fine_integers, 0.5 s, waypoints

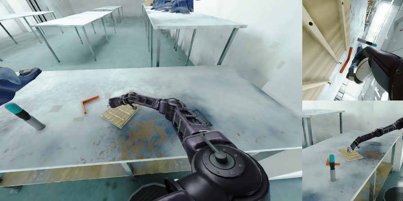R 685 -109 66, 88 6 -47, -8 100 -2, 6, tips 14 26 90, 15 53 91, 5 37 62, -8 34 55, -18 33 50. Base. Head -34 44. Camera 119 -48 580, 59 -40 -70, -56 -83 0
68476,-10852,6563,-928,20633,223,600,1427,2613,8998,1498,5291,9143,527,3654,6203,-801,3355,5519,-1760,3315,4951,0,0,0,-5939,7762

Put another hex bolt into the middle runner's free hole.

68502,-10723,6568,-998,20554,92,584,1436,2578,8999,1498,5240,9140,529,3661,6145,-798,3357,5460,-1750,3314,4908,-2658,-4199,436,-5943,7761
